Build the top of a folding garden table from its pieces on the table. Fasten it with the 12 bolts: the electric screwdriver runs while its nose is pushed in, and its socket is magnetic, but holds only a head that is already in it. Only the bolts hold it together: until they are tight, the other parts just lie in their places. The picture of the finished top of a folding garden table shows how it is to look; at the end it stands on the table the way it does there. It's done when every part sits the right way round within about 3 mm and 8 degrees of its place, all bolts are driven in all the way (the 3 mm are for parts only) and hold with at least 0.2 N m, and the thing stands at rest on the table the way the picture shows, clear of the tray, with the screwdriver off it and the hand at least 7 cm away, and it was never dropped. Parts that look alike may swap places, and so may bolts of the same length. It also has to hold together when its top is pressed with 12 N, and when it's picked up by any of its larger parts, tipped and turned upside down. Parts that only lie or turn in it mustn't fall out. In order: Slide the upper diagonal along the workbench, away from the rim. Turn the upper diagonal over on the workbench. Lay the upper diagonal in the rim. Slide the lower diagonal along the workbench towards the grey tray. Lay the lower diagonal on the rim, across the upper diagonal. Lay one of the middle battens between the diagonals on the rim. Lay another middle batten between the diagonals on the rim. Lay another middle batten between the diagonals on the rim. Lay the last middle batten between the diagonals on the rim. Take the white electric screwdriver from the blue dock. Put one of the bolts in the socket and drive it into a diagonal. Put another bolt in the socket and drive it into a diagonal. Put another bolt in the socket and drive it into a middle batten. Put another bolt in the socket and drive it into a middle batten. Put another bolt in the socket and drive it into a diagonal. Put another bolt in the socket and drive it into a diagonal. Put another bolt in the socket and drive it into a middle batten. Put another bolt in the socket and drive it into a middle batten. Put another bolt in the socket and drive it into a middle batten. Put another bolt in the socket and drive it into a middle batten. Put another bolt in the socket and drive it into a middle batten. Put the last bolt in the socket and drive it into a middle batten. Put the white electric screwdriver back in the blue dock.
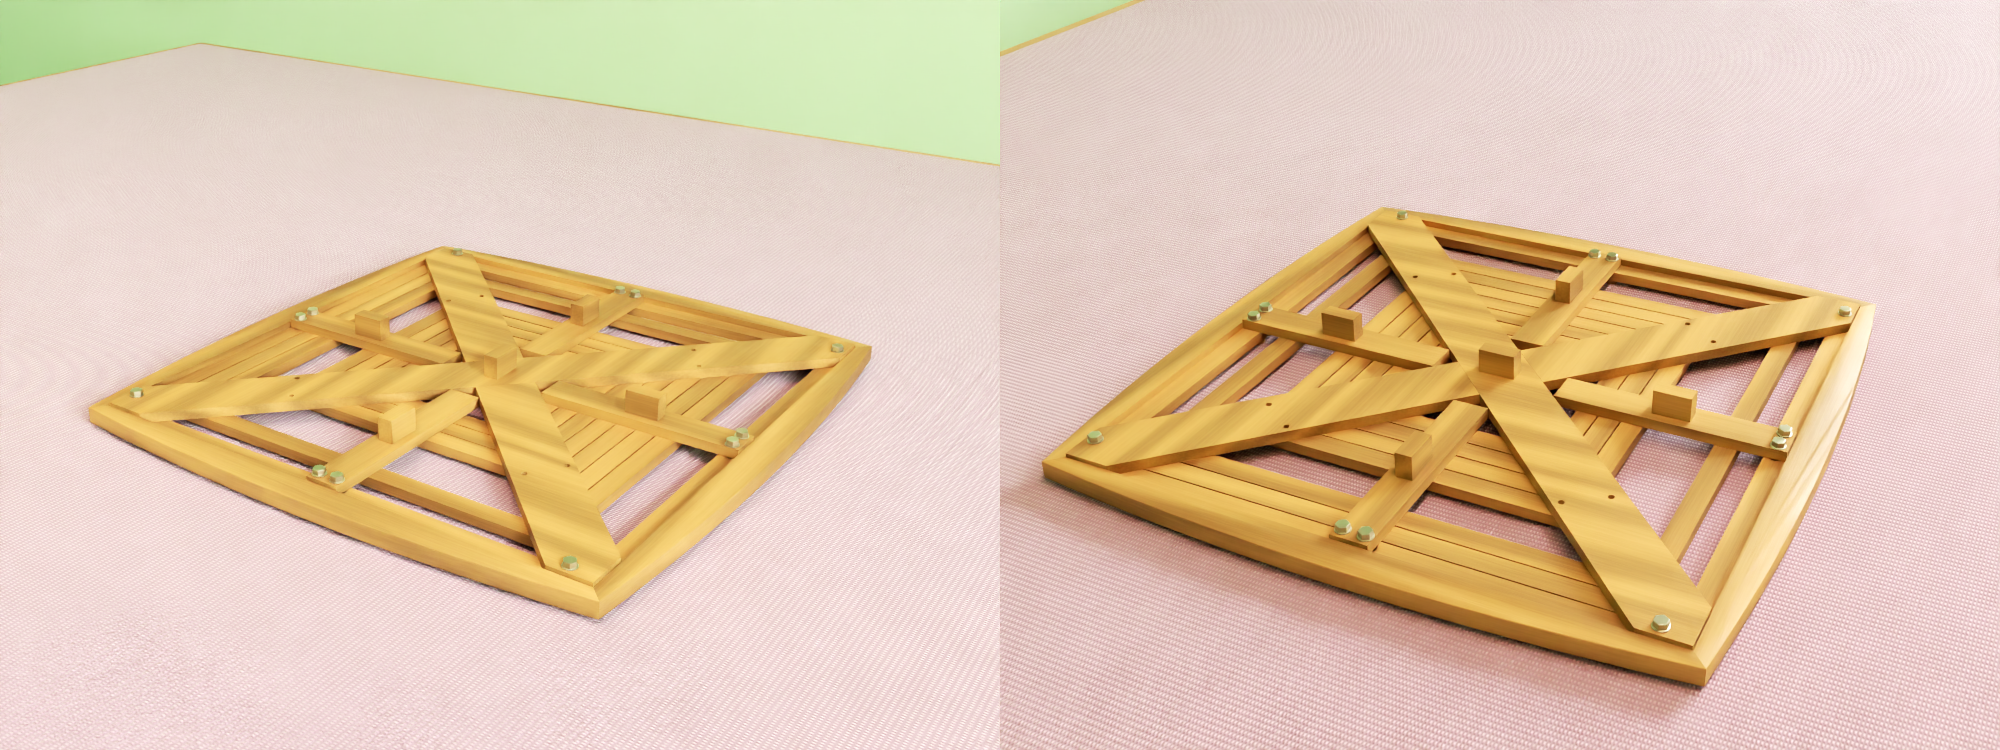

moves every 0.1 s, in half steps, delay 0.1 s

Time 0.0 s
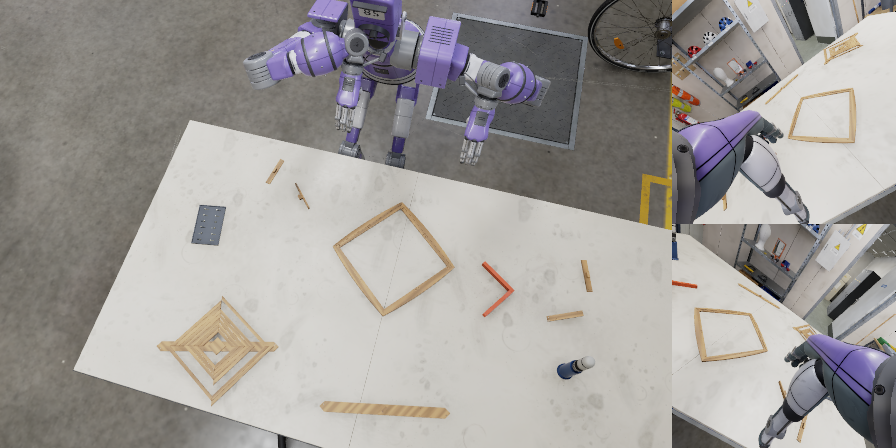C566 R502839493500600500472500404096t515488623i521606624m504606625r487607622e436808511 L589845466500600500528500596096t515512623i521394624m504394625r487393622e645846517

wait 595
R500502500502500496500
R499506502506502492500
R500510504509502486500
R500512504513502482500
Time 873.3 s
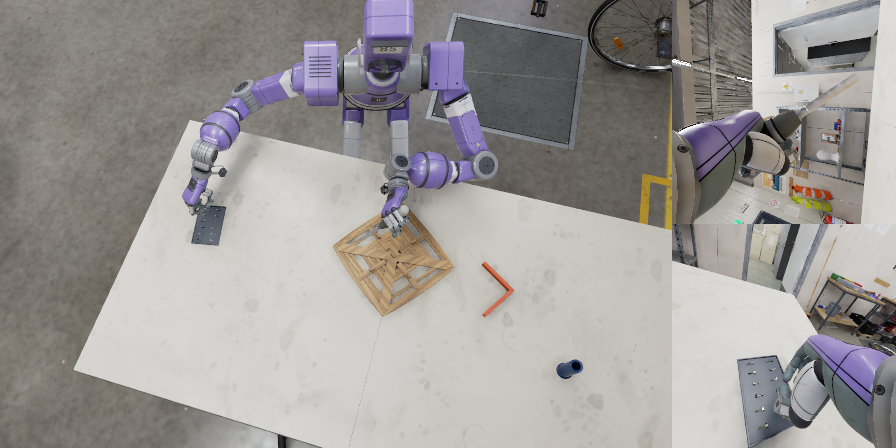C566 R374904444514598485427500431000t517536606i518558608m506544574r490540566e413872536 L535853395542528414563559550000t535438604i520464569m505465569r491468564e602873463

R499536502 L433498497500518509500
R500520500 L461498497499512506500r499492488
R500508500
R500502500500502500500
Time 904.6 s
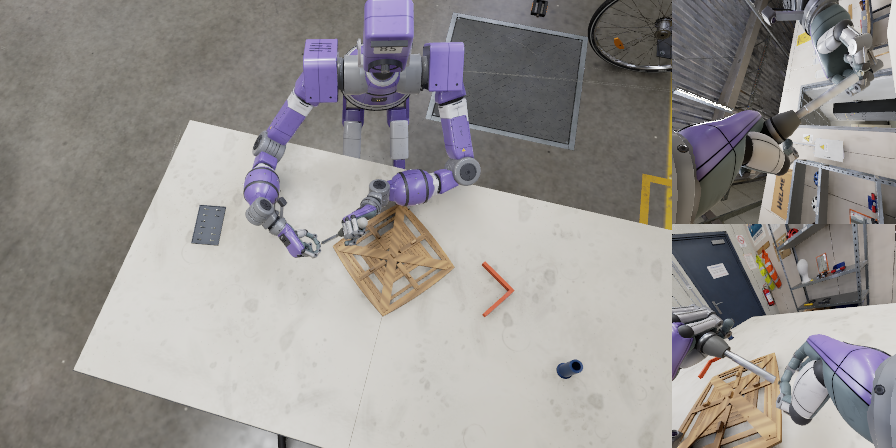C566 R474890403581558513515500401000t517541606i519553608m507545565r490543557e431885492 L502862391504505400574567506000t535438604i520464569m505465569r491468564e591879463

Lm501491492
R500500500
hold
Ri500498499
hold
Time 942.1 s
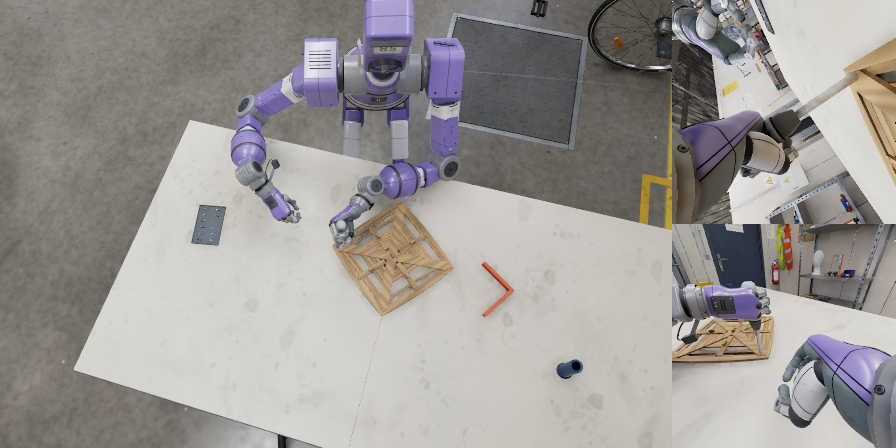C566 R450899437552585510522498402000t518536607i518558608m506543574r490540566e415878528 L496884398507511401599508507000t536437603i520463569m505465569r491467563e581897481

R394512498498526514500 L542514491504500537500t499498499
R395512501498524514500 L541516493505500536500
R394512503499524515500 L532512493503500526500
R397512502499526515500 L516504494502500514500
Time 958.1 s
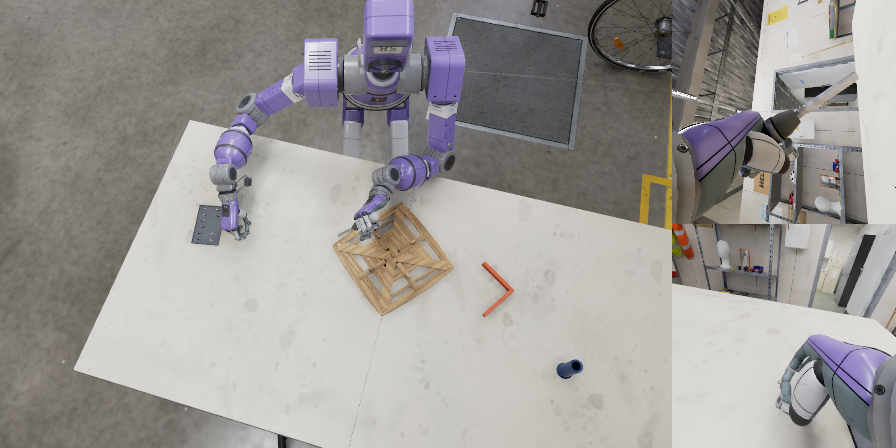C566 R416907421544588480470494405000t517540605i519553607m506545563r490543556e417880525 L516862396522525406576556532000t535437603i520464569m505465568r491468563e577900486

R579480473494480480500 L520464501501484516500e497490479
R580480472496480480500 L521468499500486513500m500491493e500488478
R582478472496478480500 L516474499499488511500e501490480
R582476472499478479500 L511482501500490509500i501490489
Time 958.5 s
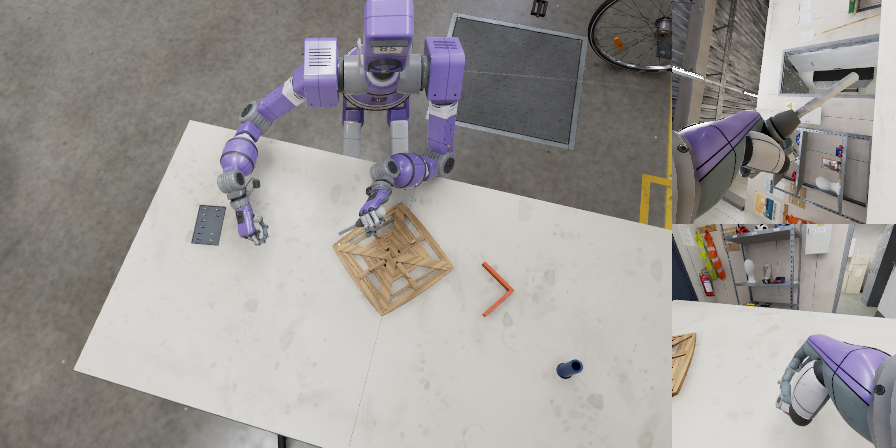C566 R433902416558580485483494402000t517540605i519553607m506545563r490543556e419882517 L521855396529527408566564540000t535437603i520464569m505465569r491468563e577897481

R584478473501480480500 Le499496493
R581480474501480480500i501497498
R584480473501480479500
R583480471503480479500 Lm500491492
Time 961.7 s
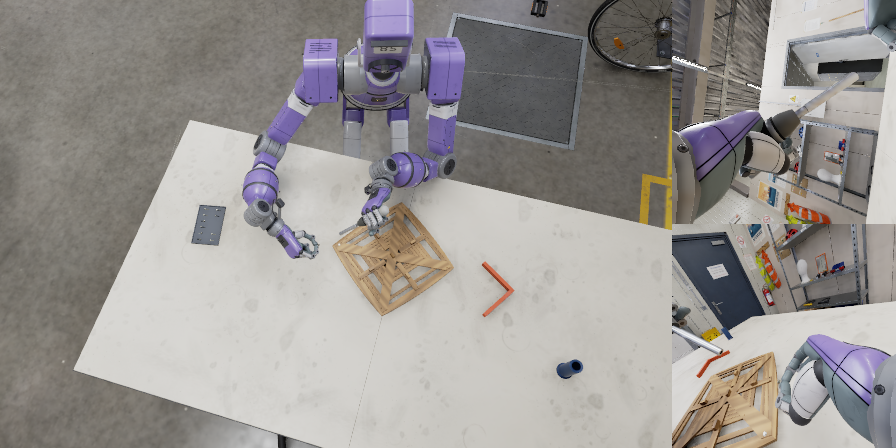C566 R473891403581557512515500401000t518540606i519553607m506545563r490543556e431885493 L521854396531527409563566541000t535437603i520464569m505465568r491468563e577897480

L479508497487512498500e535490488
L469512494482518496500r499492490
L464514492478524496500
R500500500 L460518492475526497500
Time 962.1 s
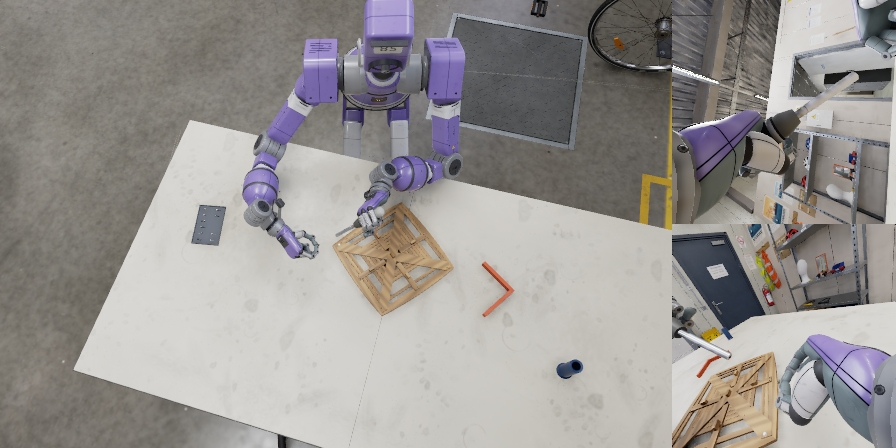C566 R473891403581557512515500401000t518540606i519553607m506545563r490543556e431885493 L515856395521515403569568525000t535437603i520464569m505465568r491467563e582896480

L459520494475526497500
L459524494481520498500e493508510
L461526494487514498500
Rt500504498 L465526494494508499500
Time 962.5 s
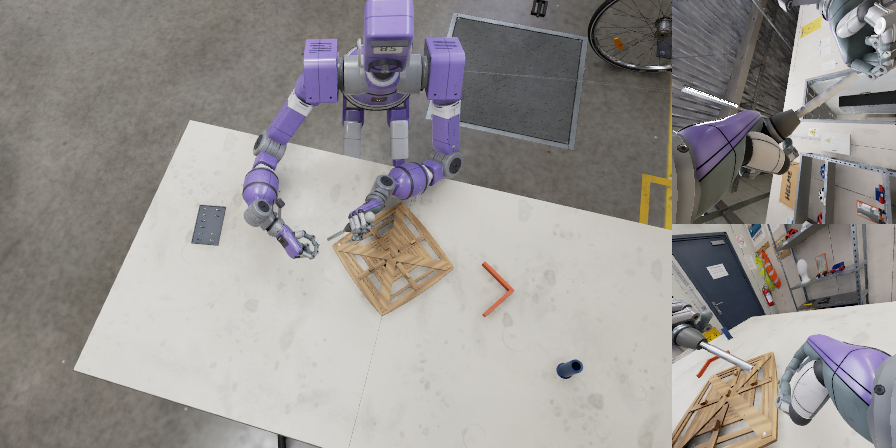C566 R473891403581557512515500401000t518540606i519553607m506545563r490543556e431885493 L507859393508501400572569506000t535437603i520463569m505465568r491468563e582897482

L473524496
L484514497
Ri501496498
L500500500
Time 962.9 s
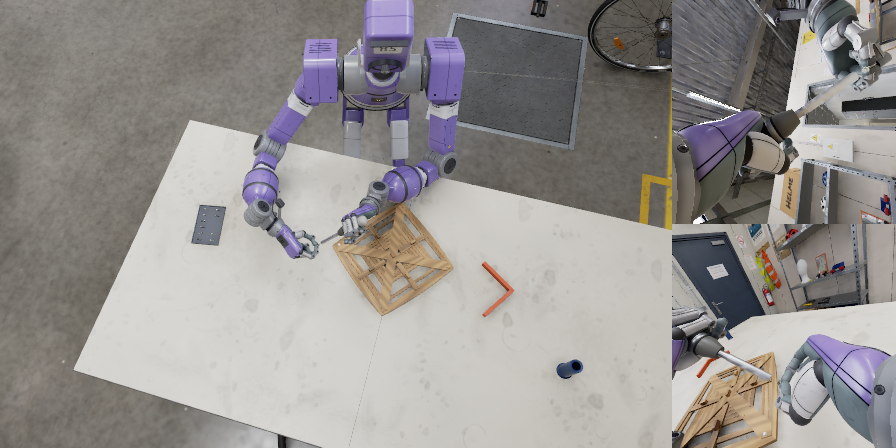C566 R473891403581557512515500401000t518540606i519553607m506545563r490543556e431885492 L502863392505499400572569503000t535437603i520463569m505465568r491468563e578898483

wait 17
Li501490488
hold
hold
Lm500491491
hold
hold
Lm500491492
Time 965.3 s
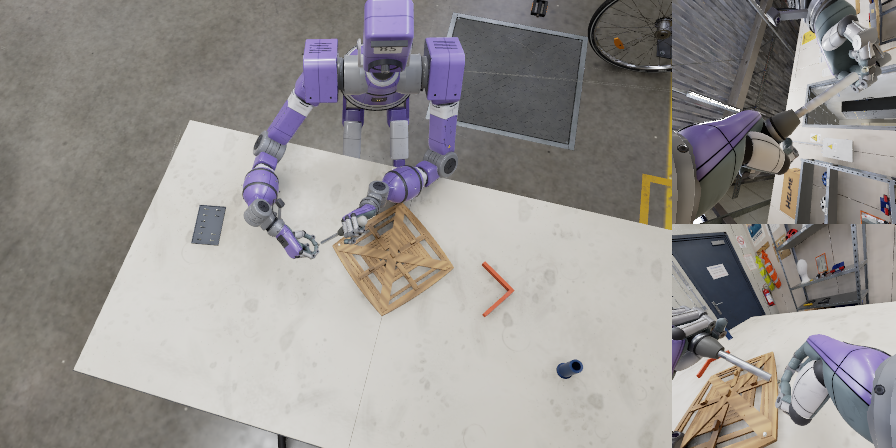C566 R473891403581557512515500401000t518540606i519553607m506545563r490543556e431885492 L502863392505499400573569503000t535437603i520464569m506465568r491468563e578898483

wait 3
R502498501i500497498 Lr500492490
R505494503
R508492502r500500501
R508490502t501503499m500500501
R508492502
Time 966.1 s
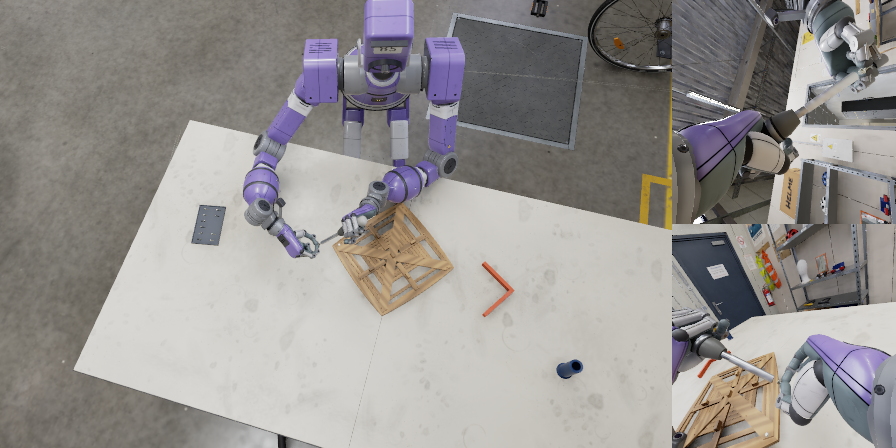C566 R474890404581557512515500401000t518540606i519553607m506545563r490543556e431885492 L502863392505499400573569503000t535437603i520464569m506465568r491467563e578898483

R506494501m500499501
R505496498r500500501
R504498497
R503500499m500500501
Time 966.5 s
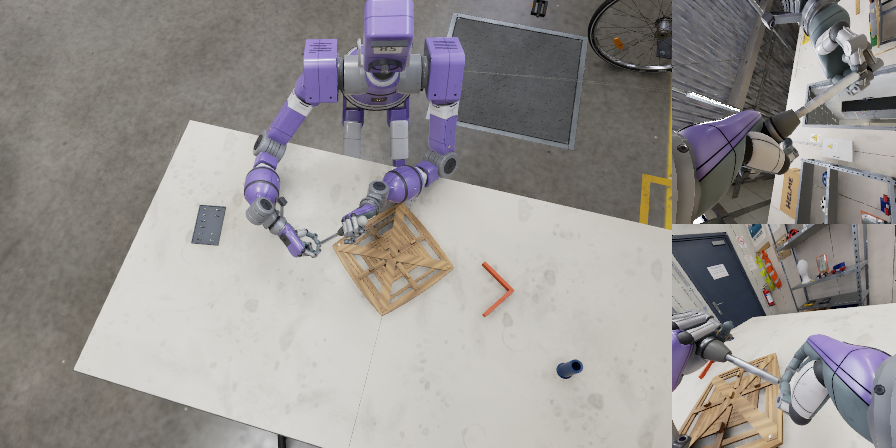C566 R475889404581557512515500401000t518540606i519553607m506544564r490543557e431885492 L502863392505499400572569503000t535437603i520464569m506465568r491467563e578898483

hold
R501500503
Rr500499500
R500498504
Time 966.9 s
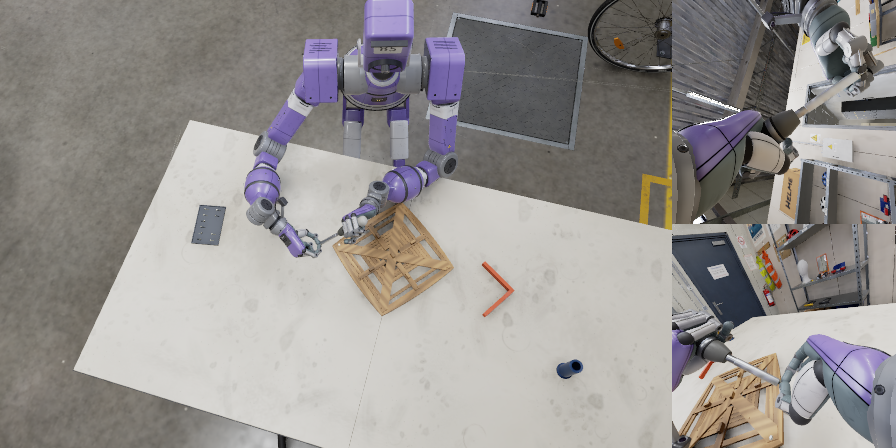C566 R475889404581557512515500401000t518540606i519553607m506544565r490543558e431885492 L502863392505499400573569503000t535437603i520464569m506465568r491467563e578898483

hold
R499496502
R499496497 Lm500491493r499492489
hold
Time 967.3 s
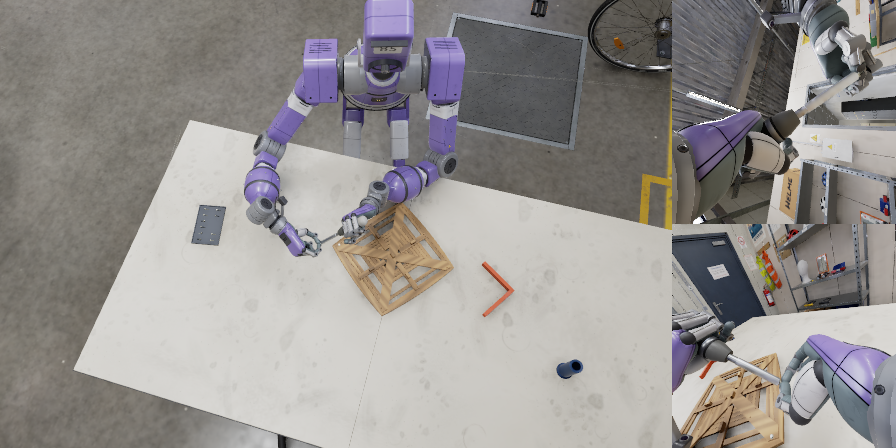C566 R475889404581557512515500401000t518540606i519553607m506544565r490542558e431885492 L502863392505499400573569503000t535437603i520464569m506465568r491468563e578898483

R502500496i500498499
Rt500503498
R502500501
hold
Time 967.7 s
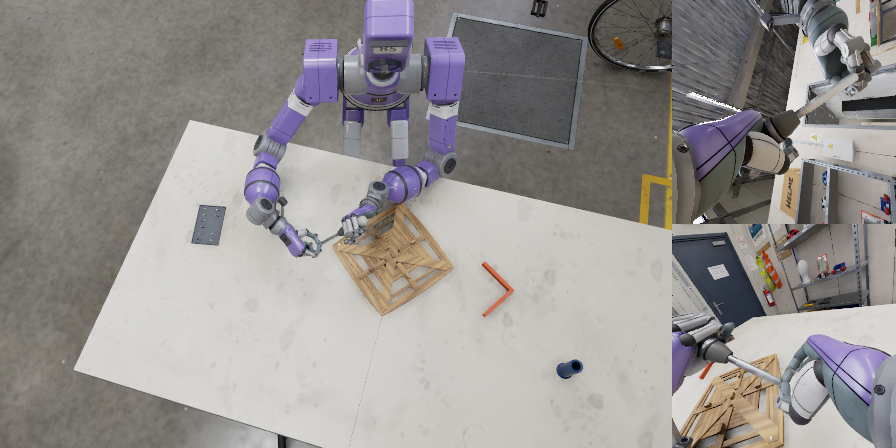C566 R476889404581557512515500401000t518541606i519553607m506544565r490542558e431885492 L502863392506499400572569503000t535437603i520464569m506465569r491468563e578898483

R502500501 Lm499491492r499491490
R498504499
R496506498
R492508498
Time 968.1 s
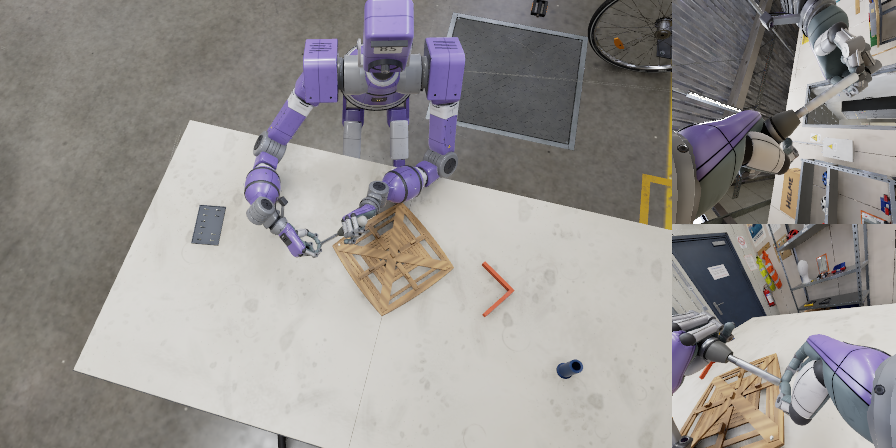C566 R475889404581557512515500401000t518541606i519553608m506544565r490542558e431885492 L502863392506499400573569503000t535437603i520464569m505465568r491468563e578898483

R492508498
R492508498 Lm500491492r499491491
R494506499
R496502500i500498499
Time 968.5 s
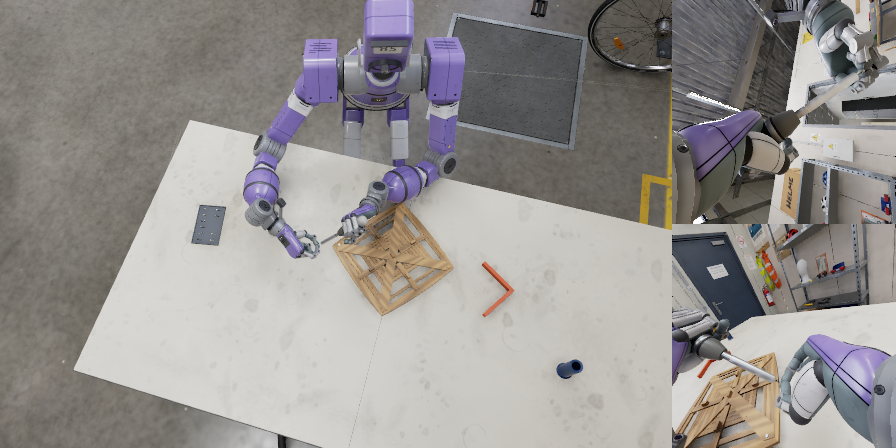C566 R474891403581557512515500401000t518541605i519552607m506544565r490542558e431885492 L502863392506498400573569503000t535437603i520464569m505465568r491468563e578898483

hold
R500500500t500502499
R500500500
hold
Lm501491492
hold
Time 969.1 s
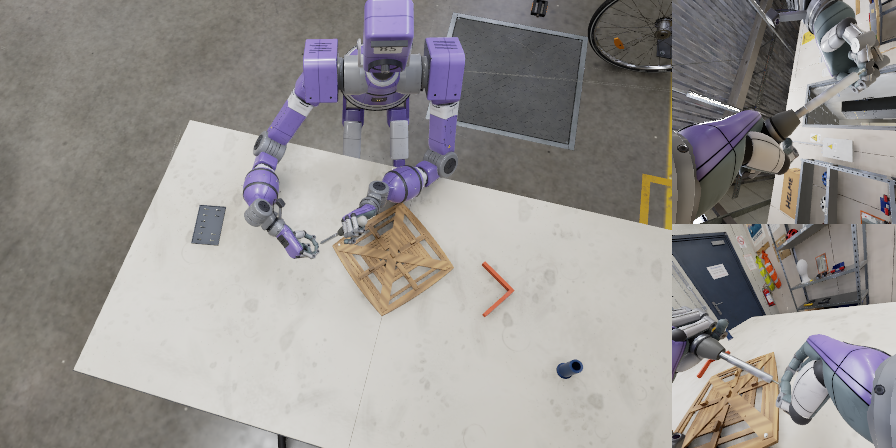C566 R473891403581557512515500401000t518541605i519552607m506544565r490542558e431885492 L502863392505499400573569503000t535437603i520464569m506464568r491467563e578898483

hold
hold
hold
Lm500491492r500492489
Li502490489
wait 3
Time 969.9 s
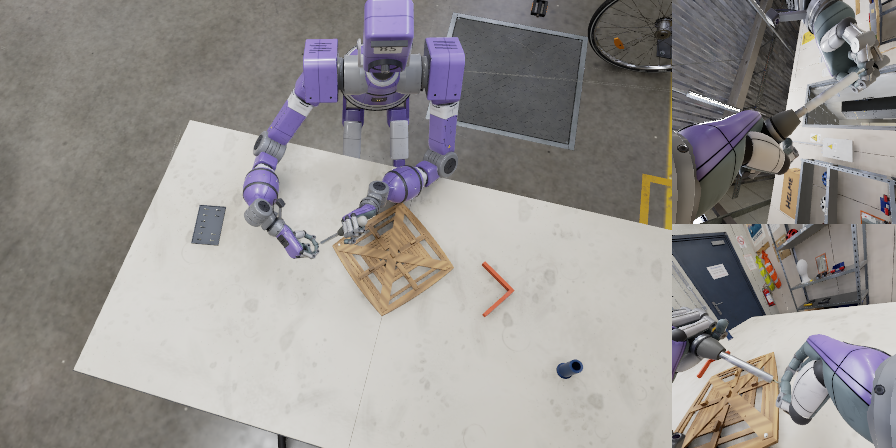C566 R473891403581557512515500401000t518541605i519552607m506544565r490542558e431885492 L502863392505499400573569503000t535437603i520463569m506464568r491468563e578898483

Lm499491492
hold
hold
Li501490488
hold
Lr499491491
hold
Lm500491492
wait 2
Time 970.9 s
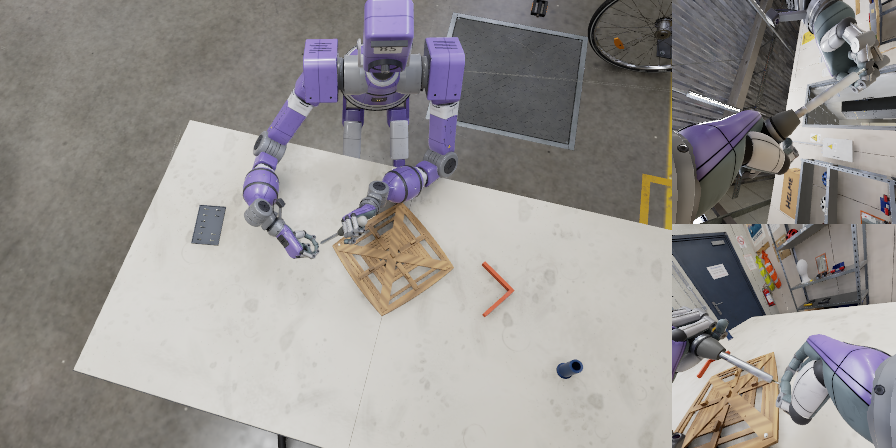C566 R473891403581557512515500401000t518541605i519552607m506544565r490542558e431885492 L502863392505499400573569503000t535437603i520463569m505464568r491467563e578898483

Lr499492490
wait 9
Li501490488
hold
Lr499492489
hold
hold
hold
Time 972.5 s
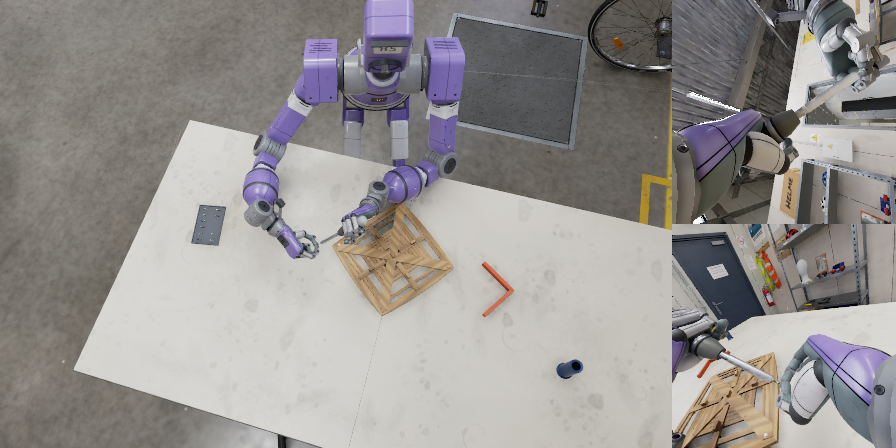C566 R473891403581557512515500401000t518541605i519552607m506544565r490542558e431885492 L502863392505499400573569503000t535437603i520463569m505464568r491468563e578898483

hold
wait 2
L500498500
Rt500501500i500499500m500500502r500500502 L513492502
Rt500498500i500503500r500499505 L529484500502500496500m501491492r500491490
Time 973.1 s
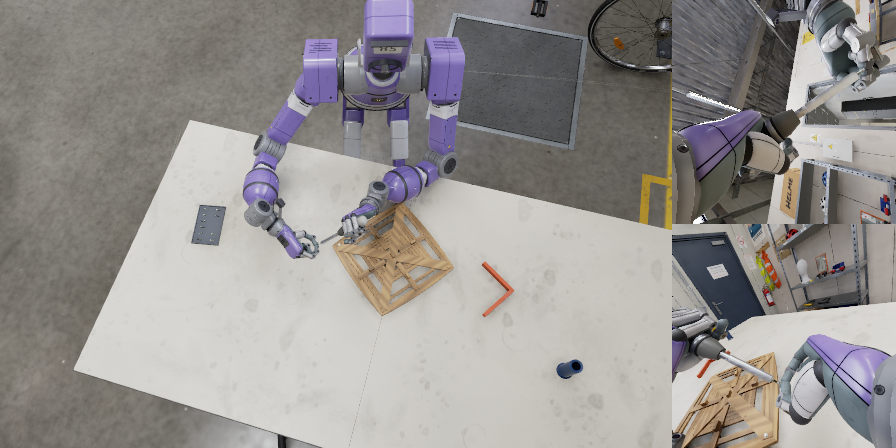C566 R473891403581557512515500401000t518541605i519552607m506544565r490542558e431885492 L502863393505499400573569503000t535437603i520463569m505464568r491468563e578898483

R506504501499502502500t500495501i499505501m500499507r500499506 L554492495503502488500
R514510498498504504500i499505501m500500505r500499506 L575502487505506480500
R539514497499510506500m500501504r500499504 L592510479506506474500r499491491e622454481
R566512496500516509500m500500502 L594510479505506471500m500491492
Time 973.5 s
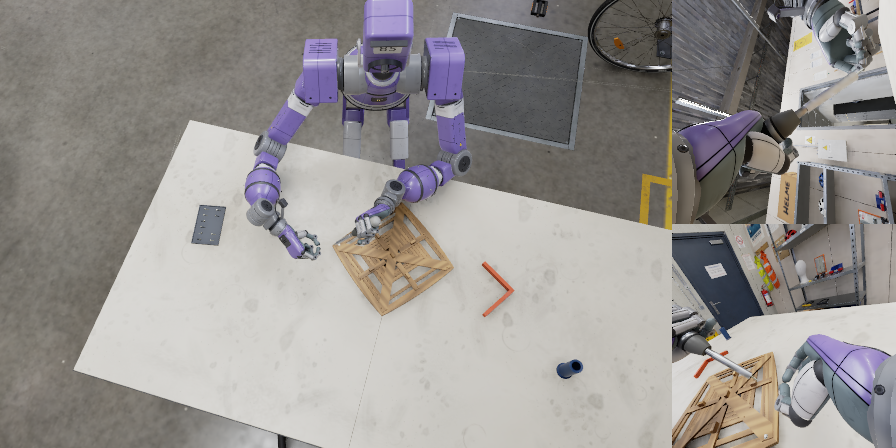C566 R477893403580559509512499401000t518537606i518557608m507544571r490540565e432886493 L517862390502501400581559502000t535437603i520463569m506464568r491468563e596893481

R584508496499518511500m500500502 L599514478506506469500
R588504496498518513500 L601514479506508469500
R590506496498518513500m500500502 L602512477504508469500m499491492
R590508496498518513500 L602510477504508469500
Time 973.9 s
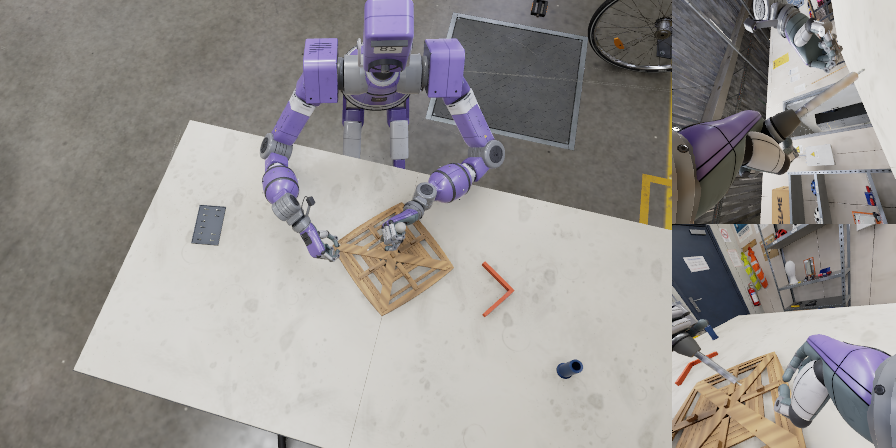C566 R494895401575566499499500400000t518536607i518558608m507544573r490540566e438891493 L537865386498503400592539499000t535437603i520463569m506464569r491468563e619880480

R590508496498518513500 L599510478504506469500
R589506494500520513500 L601510479504506469500
R588506493501520512500 L599514478502506468500
R586506492501518512500 L599514478501506470500
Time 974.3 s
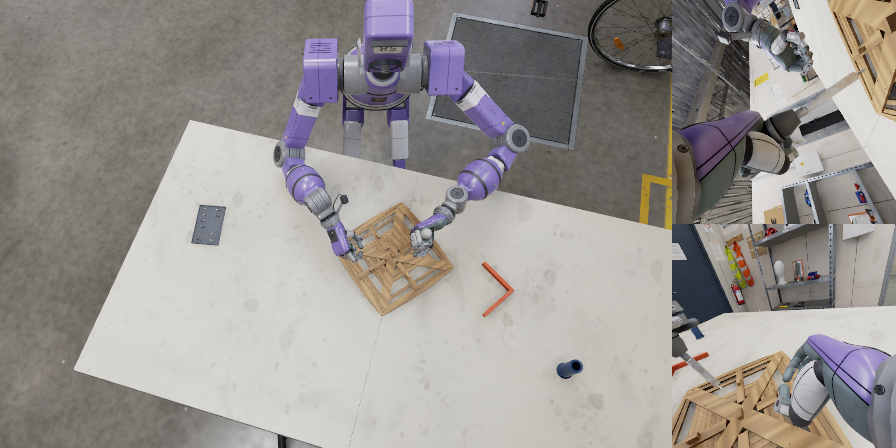C566 R513896400568572490486499401000t518536607i518558608m507544574r490540566e450895489 L557868382494505400598517495000t535437603i520463569m505464569r491468563e633866484

R588508496503518512500 L597514478501508470500
R587506495503518512500e577506473 L590514479502508472500
R587506495503518512500e562492463 L570520483501504479500
R585506494503518512500e547480452 L544528488501502485500e498512508
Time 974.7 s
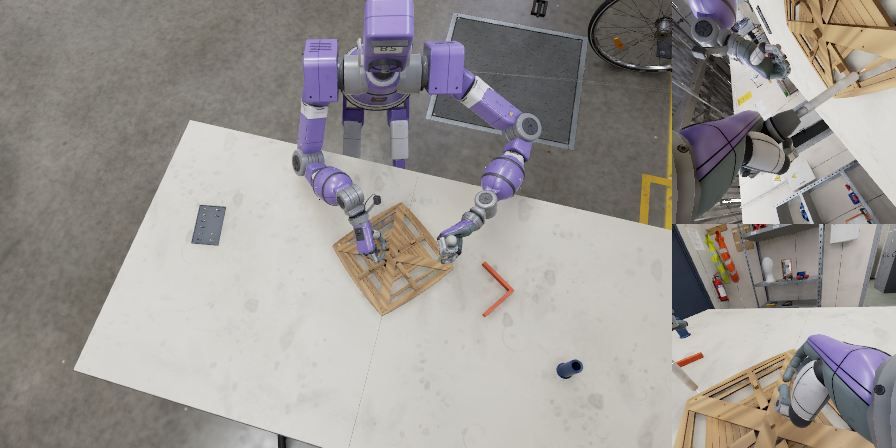C566 R531898398560578483473500404000t518536607i518558608m507544574r490540566e466896483 L575871377490506401599498490000t535437603i520463569m505464569r491468563e638860488

R573504495504516511500e538474454 L518536495
R560504495503514508500e534476461 L507534499
R537502498 L502522501
R513502500 Lm500492491
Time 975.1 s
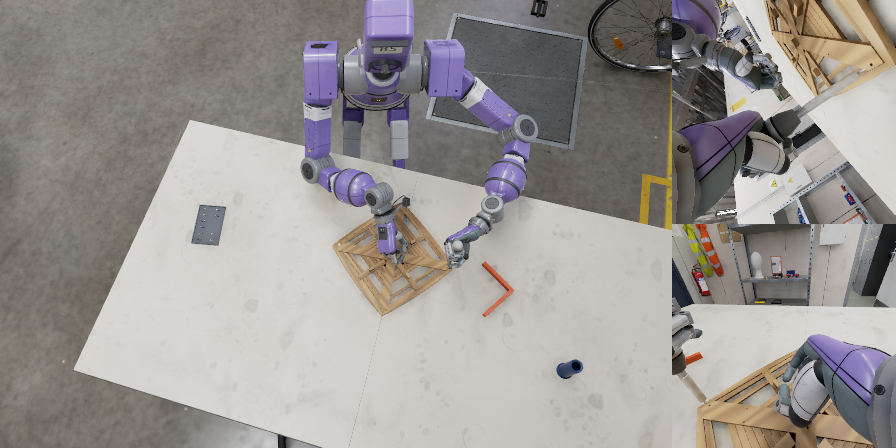C566 R543899397554582479464500407000t518536607i518558608m507544574r490540566e473892475 L578878377490506401599494490000t535437603i520463569m505464569r491467563e636866489

L500500500
hold
hold
hold
hold
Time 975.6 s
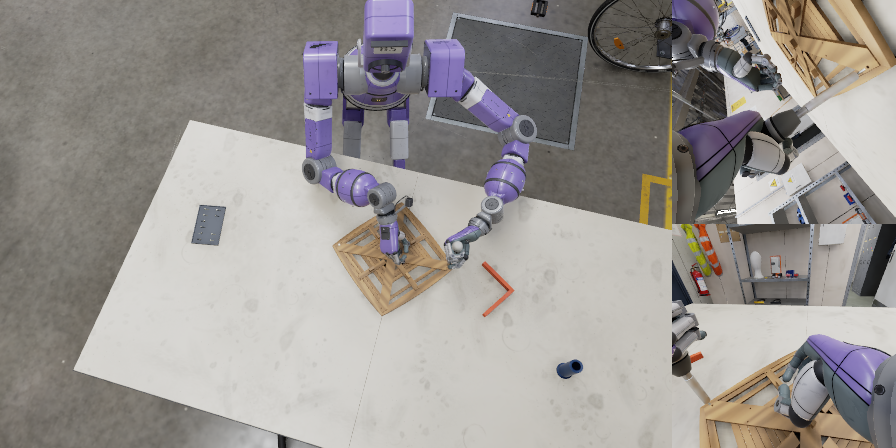C566 R543899397554582479464500407000t518536607i518558608m507544574r490540566e473892475 L578878376490506401599494490000t535437603i520463569m505465568r491468563e636866489

hold
hold
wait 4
Lm500491492
hold
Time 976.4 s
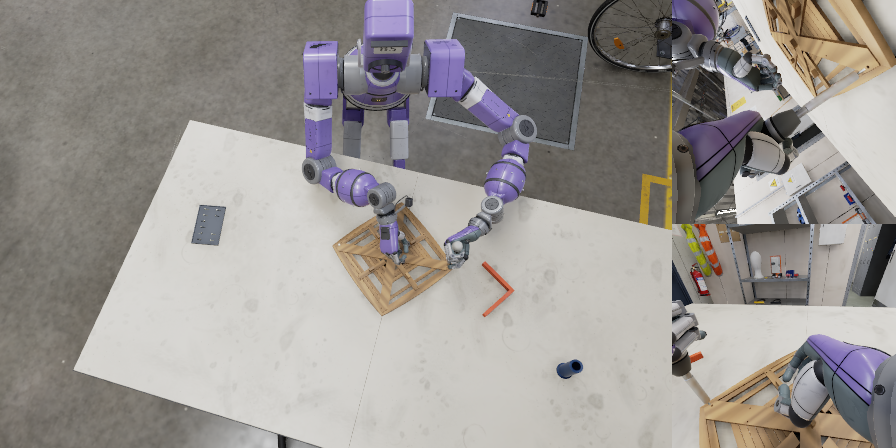C566 R543899397554582479464500407000t518536607i518558608m507544574r490540566e473892475 L578878376490506401599494490000t535437603i520463569m505464568r491468563e636866489

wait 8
Li502491487
hold
hold
hold
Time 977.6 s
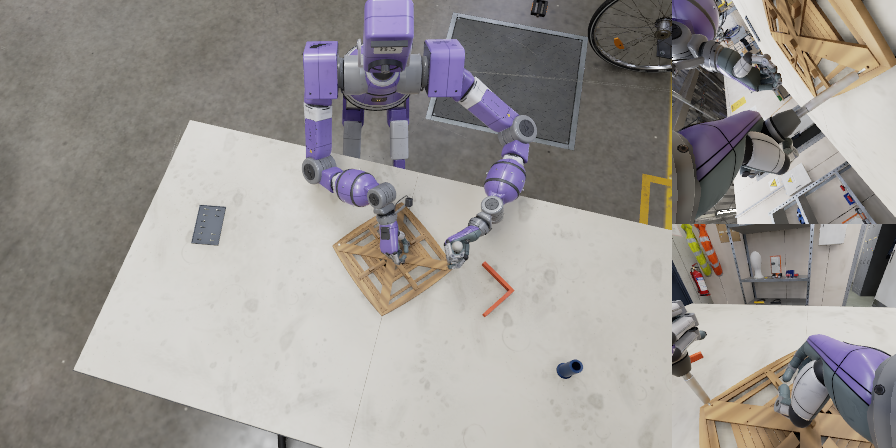C566 R543899397554582479464500407000t518536607i518558608m507544574r490540566e473892475 L578878376490506401599494490000t536437603i520464569m505464568r491468563e636866489

Lr498491491
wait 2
Li501490488
hold
Lr499491491
hold
Lr500491491
hold
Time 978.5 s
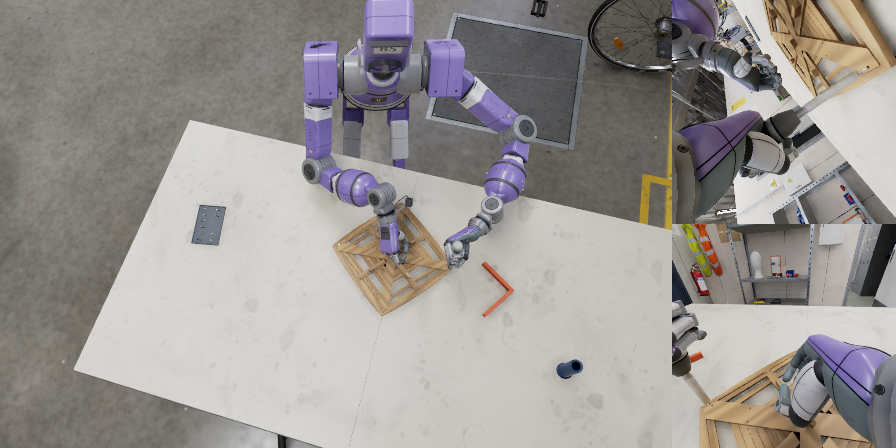C566 R543899397554582479464500407000t518536607i518558608m507544574r490540566e473892475 L578878376490506401599494490000t535437603i520463569m505464568r491467563e636866489

hold
hold
hold
hold
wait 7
